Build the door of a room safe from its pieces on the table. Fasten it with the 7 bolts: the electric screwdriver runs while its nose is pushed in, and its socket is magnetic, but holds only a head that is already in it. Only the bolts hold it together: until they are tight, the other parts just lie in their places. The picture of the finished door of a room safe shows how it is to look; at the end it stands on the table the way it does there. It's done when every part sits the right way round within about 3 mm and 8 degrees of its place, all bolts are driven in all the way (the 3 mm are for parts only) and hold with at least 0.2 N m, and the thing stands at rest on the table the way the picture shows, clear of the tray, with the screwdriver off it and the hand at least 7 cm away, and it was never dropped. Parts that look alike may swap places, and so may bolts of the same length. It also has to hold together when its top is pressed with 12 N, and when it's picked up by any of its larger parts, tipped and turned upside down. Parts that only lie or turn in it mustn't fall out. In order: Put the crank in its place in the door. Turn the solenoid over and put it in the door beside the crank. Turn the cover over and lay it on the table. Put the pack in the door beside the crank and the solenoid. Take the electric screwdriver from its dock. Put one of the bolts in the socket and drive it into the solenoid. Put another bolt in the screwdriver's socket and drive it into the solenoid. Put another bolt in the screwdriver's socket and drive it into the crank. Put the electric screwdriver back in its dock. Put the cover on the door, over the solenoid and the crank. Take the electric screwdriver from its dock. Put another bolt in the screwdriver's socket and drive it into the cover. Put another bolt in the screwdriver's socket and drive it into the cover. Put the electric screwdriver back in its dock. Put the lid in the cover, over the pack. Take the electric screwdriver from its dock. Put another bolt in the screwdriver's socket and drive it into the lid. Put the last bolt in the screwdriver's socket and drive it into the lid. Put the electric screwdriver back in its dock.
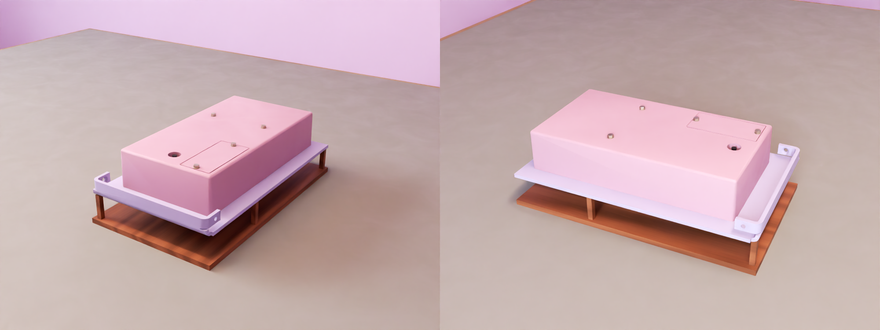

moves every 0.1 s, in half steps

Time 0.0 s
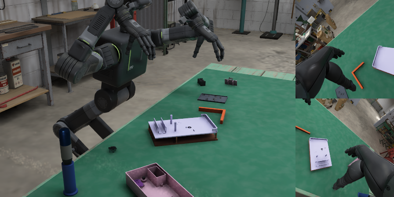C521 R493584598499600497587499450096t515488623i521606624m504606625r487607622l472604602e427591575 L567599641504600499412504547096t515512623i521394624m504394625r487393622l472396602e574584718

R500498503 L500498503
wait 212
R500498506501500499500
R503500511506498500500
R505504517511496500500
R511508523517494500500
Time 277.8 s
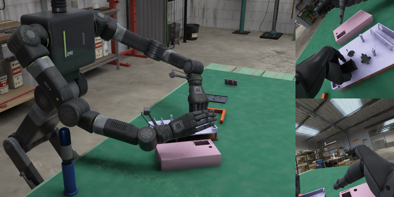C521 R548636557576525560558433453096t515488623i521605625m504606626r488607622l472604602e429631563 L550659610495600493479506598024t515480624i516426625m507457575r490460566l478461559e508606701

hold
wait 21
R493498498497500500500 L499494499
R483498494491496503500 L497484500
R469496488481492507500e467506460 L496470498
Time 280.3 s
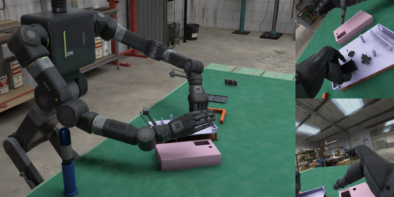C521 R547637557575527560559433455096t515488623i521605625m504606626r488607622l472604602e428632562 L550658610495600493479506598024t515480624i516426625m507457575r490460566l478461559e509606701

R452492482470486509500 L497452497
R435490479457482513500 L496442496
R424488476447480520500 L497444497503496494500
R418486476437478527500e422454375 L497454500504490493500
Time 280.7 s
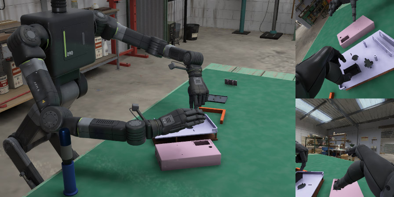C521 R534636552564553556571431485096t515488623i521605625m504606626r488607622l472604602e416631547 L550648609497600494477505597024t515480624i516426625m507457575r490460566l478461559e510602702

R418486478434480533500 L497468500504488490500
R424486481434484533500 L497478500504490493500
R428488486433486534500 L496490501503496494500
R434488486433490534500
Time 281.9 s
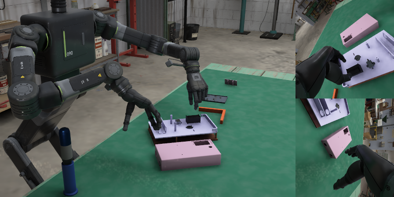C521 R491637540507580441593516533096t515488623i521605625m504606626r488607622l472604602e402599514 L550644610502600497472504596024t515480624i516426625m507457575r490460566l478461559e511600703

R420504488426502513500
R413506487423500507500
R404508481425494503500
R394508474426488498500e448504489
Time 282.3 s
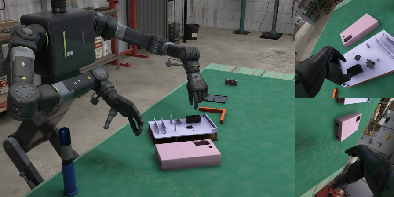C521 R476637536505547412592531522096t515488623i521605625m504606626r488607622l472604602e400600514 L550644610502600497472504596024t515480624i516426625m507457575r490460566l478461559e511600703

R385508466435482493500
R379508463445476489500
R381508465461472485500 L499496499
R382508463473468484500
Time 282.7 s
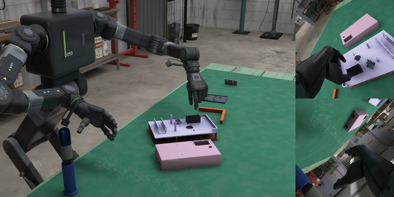C521 R451638527524509403591532526096t515488623i521605625m504606626r488607622l472604602e378597510 L550644610502600497472504596024t515480624i516426625m507457575r490460566l478461559e511600703

R383504459486468480500
R384500456495468480500
R388500455503470480500
R399502453509474483500
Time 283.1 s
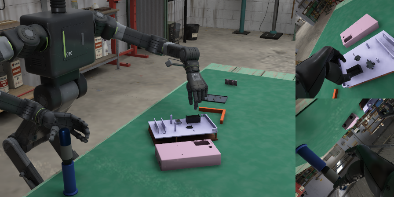C521 R430638519544502410588520544096t515488623i521605625m504606626r488607622l472604602e346577514 L550644609502600497472504596024t515480624i516426625m507457575r490460566l478461559e511600703

R422502450512480486500
R450502451510486490500
R484502460506492494500
R503502472
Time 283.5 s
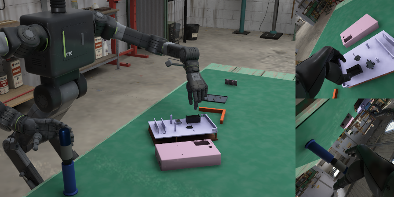C521 R421639510552505415584512553096t515488623i521605625m504606626r488607622l472604602e336565519 L550644610502600497472504596024t515480624i516426625m507457575r490460566l478461559e511600703

R509500486
hold
hold
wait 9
R501498499
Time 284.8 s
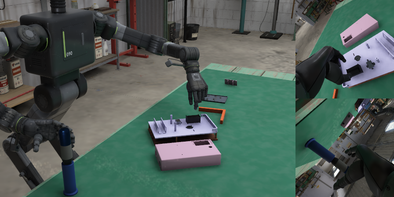C521 R422639509552505415584512552096t515488623i521605625m504606626r488607622l472604602e336565519 L550644609502600497472504596024t515480624i516426625m507457575r490460566l478461559e511600703

R507498493
R515498483
R525502468
R536504454499502499500
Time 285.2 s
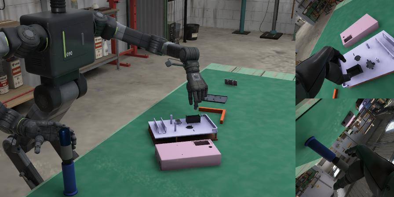C521 R424639506552505415584512552096t515488623i521605625m504606626r488607622l472604602e337566519 L550644610502600497472504596024t515480624i516426625m507457575r490460566l479461559e511600703

R544502447497502500500
R544500447
R539500451
R536500457
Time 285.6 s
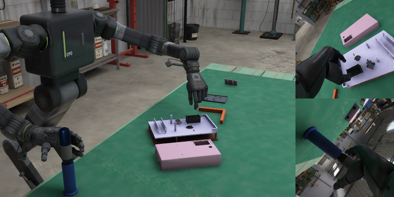C521 R433640495551503414585513551096t515488623i521605625m504606626r488607622l472604602e340569516 L550644609502600497472504596024t515480624i516426625m507457575r490460566l478461559e511600703

R535500461
R533500463
R528502468
R522502476
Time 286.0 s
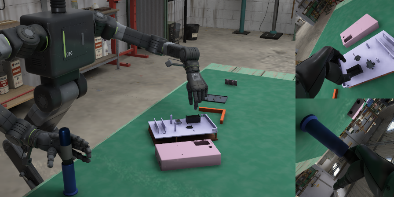C521 R439641488551503414585513551096t515488623i521605625m504606626r488607622l472604602e343572515 L550644609502600497472504596024t515480624i516426625m507457575r490460566l479461559e511600703

R513500488
hold
hold
hold
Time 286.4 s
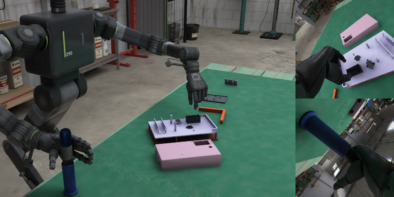C521 R440641486552504414585513552096t515488623i521605625m504606626r488607622l472604602e344573514 L550644610502600497472504596024t515480624i516426625m507457575r490460566l478461559e511600703

hold
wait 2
Ri501501500m501500500r499493501l500499501
Ri502501500r500461496l501482506
Ri503501500m502500500r501437470l505449499
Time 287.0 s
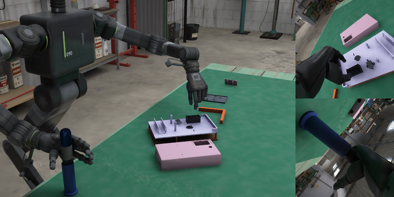C521 R441641486552504414585513552096t515488623i522605624m505606626r488582622l473594607e344573514 L550644610502600497472504596024t515480624i516426625m507457575r490460566l478461559e511600703

Rr502445449l507437473
Rr502472453l505457454
Rr500496474l502484461
Rr501500487l500501479
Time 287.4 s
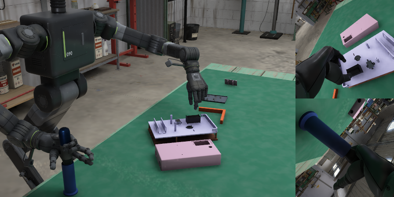C521 R441641487552504414585513552096t515488623i524606624m506606626r490538577l478538575e344573514 L550644610502600497472504596024t515480624i516426625m507457575r490460566l479461559e511600703

Rr500503490l501503482
Rr500504489l501503484
Rt500509501i500496501m501496499r500504490
R500490497t500514501i500491501m501490499r500503491l501503486
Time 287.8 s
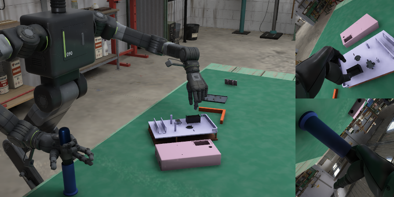C521 R441641487551504414585513552096t515493624i524603625m506604625r490537575l478536573e344573514 L550644610502600497472504596024t515480624i516426625m507457575r490460566l478461559e511600703

R503480497t500515501i500487501m500489500
R503462497t500513500i500488500m500487500
R503444500t500513500i500489499m500487500
R501426504t500514500i500489500m500488500
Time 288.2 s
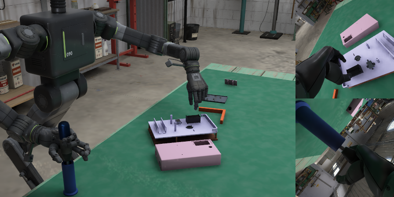C521 R441634486551503414585513551062t515510624i524587625m506588625r490537575l478536573e342570515 L550644609502600497472504596024t515480624i516426625m507457575r490460566l478461559e511600703

R500416508503500500500t500515500i500488500m500488500
R500408506t500512500i500487500m500488500e454466530
R500412503t500509500i500488500m500488500
R501418501t500508500i500488500m500488500
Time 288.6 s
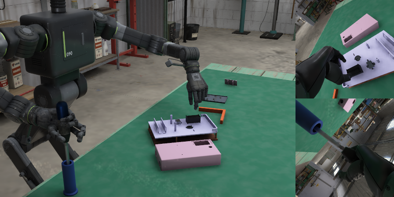C521 R441617486551504414585512551034t515524624i524572625m506573625r490537575l478536573e334564521 L550644609502600497472504596024t515480624i516426625m507457575r490460566l478461559e511600703

R503428503501498499500t500507500i500490500m500489500
R501442501t500504499i500497499m500498499
R499462501t501515496i499493498m500494498
Rt502524492i498489497m499489496
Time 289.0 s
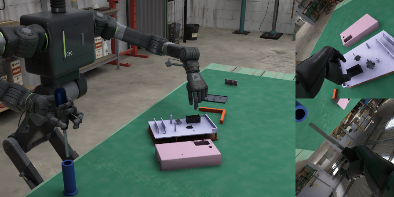C521 R441608486552504415585511552019t515531623i523565624m506566624r490537575l478536573e330560524 L550644609502600497472504596024t515480624i516426625m507457575r490460566l478461559e511600703

Rt503525491i498487497m499487496
Ri499491497
Rt499482506i502506503m501506504r500504491l500504488
Ri502507502m501508504r500504490l501503486
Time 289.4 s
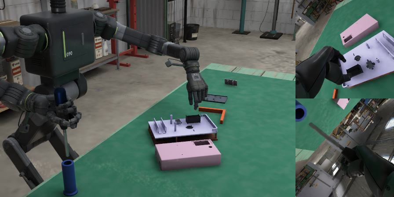C521 R441608486552504415585511552001t516543621i523559624m506559623r490537575l477536573e330560524 L550644609502600497472504596024t515480624i516426625m507457575r490460566l478461559e511600703

Rt498488505i501507502m501504503
Rt499501502m500497501r500504491
Ri500501500
Rt500505500m500495500l501503487
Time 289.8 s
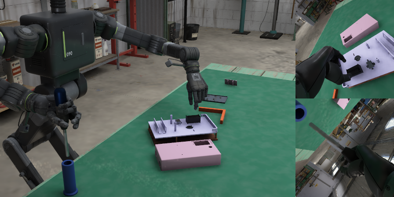C521 R441608486552504415585511552010t515537625i524565625m506559626r490537575l478536573e330560524 L550644609502600497472504596024t515480624i516426625m507457575r490460566l478461559e511600703

Rt500506500m500494500
Rt500505500
Rt500503500m500495500
Rt501503499i500498500m500499499
Rt501507497i499496499m500498498
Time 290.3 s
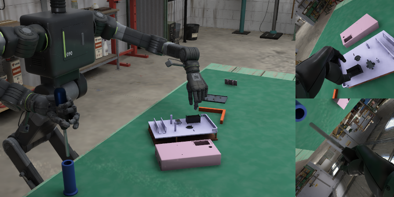C521 R441608486552504415585511552002t515541625i524564625m506552626r490537575l478536573e330560524 L550644609502600497472504596024t515480624i516426625m507457575r490460566l478461559e511600703

Rt501511495i499495498m499497497
Ri499496499
Ri500497499m499496498
Rt500506498i500498500
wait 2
